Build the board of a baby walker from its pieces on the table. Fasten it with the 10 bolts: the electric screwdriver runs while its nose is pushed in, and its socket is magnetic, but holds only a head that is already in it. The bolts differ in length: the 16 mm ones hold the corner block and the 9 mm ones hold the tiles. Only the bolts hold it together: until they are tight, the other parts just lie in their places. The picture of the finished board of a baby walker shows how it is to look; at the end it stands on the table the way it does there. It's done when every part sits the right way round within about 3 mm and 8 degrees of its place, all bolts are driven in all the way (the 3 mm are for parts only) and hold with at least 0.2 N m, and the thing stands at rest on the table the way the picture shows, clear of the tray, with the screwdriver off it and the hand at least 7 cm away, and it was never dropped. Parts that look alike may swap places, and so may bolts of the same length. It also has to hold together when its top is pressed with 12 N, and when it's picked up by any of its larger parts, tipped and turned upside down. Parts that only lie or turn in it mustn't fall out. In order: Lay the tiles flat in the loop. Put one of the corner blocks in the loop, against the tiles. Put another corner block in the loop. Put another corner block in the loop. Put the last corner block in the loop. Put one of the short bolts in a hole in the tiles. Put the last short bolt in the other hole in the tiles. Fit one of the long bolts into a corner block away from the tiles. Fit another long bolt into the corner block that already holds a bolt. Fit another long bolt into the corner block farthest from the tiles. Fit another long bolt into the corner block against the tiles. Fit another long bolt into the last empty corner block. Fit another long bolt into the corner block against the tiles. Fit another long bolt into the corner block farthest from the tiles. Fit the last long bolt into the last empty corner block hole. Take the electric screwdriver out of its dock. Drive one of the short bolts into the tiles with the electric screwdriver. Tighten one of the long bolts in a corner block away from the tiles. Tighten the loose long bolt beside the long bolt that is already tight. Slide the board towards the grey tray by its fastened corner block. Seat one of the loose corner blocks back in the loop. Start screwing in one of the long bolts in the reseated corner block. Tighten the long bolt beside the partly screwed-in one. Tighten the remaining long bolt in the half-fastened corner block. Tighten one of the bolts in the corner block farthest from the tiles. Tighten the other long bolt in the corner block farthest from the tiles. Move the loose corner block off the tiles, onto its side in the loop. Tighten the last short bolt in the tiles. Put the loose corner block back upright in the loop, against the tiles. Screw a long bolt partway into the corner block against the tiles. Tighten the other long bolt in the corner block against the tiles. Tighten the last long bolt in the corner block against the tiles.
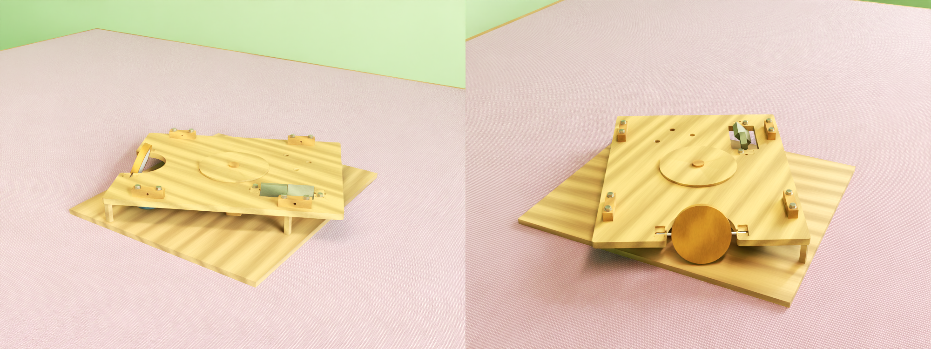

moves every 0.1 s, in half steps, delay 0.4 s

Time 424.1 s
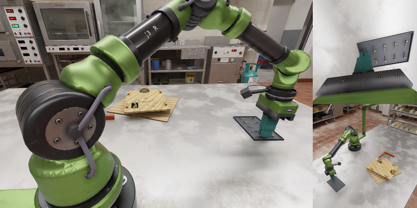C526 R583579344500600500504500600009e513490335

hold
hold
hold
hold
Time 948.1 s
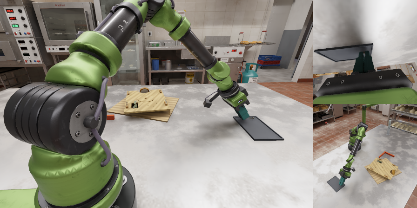C526 R582577372561579506489501599006e488485349

R452462565460454499500
R445470566457450499500
R441480565456448501500
R439490564458448502500
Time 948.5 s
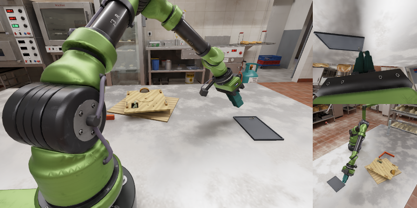C526 R576566380560580505470517594006e483481348

R438496562459450501500
R435496563457450499500
R434498561457448499500
R432500560459448501500
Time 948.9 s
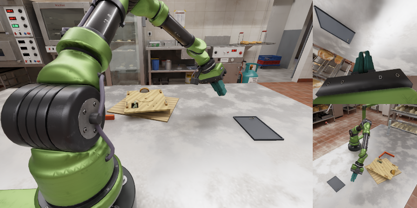C526 R564561394559581502439543567006e476480349

R430500556459450501500
R430500553457450499500
R429500552457448499500
R426500549457448499500
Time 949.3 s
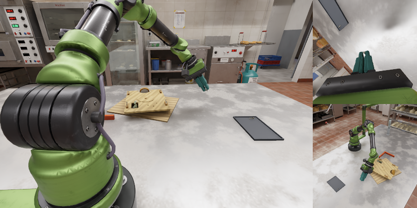C526 R550560407559581498422557524006e471483352

R423502546457450499500
R421504545456450501500
R423504543455450499500
R424504539456450498500
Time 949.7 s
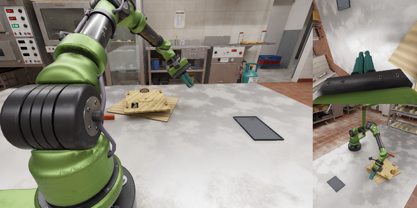C526 R535560418560580496422558475006e467487355

R421506536456450498500
R420510535456450498500
R418514534457452499500
R423518525460456499500
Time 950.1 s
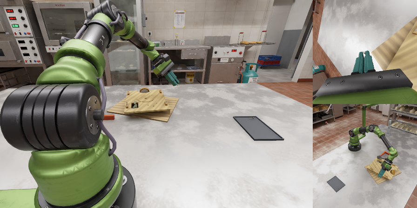C526 R518561428563577493440543432006e462494359

R433520517464462497500
R452516511474474498500
R472510507484484499500
R487504505
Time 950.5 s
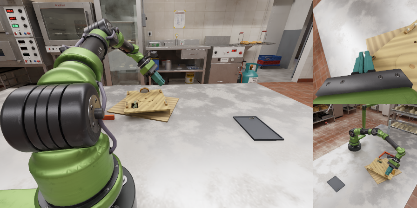C526 R501563435567574492470517406006e456503363

hold
hold
hold
hold
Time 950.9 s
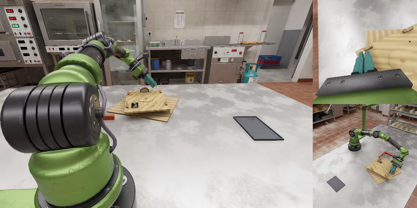C526 R492566437569572492487501401006e452511364

R500498500500498500500
hold
R500500500500500500500
hold
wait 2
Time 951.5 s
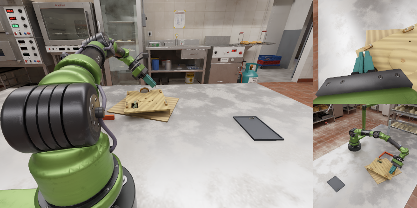C526 R492566437569572492488501401006e451511364

hold
hold
hold
hold
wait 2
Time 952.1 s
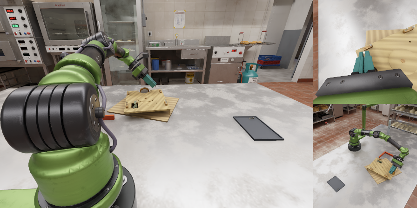C526 R492566437569572492488501401006e451511364

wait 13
R503502500
R506502497
R508502497
R510502498
R513502498
R513502498
R510502498
R510502498
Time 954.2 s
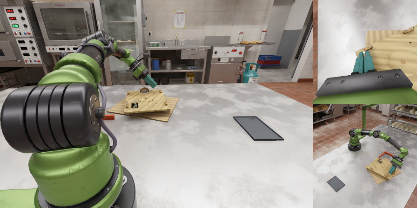C526 R493566436569572492488501401006e452511364

R511502499
R513504498
R510506498
R506506500
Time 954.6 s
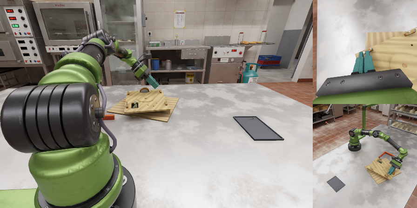C526 R495566436569572492488501401006e452510364

R503508500
R500506500
R500504500
R499504501
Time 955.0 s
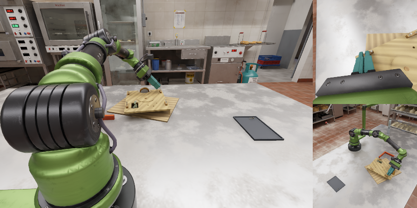C526 R498567436569572492488501401006e453509364

hold
R499502499
hold
R500502500
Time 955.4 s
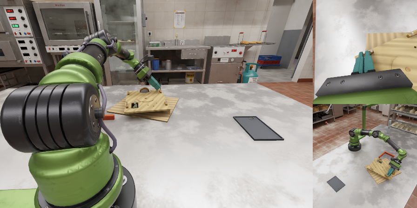C526 R498569436569572492488501401006e453510364

R500504500
R500504500
R499504501
R497504500
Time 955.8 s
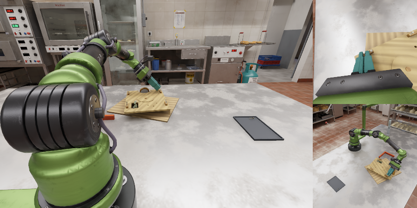C526 R498569436569572492488501401006e453510364

hold
R499502499
R500502500
hold
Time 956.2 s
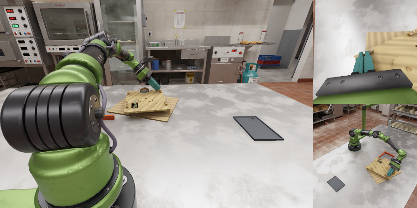C526 R498570436569572492488501401006e453511365

hold
hold
hold
R500500500500500500505
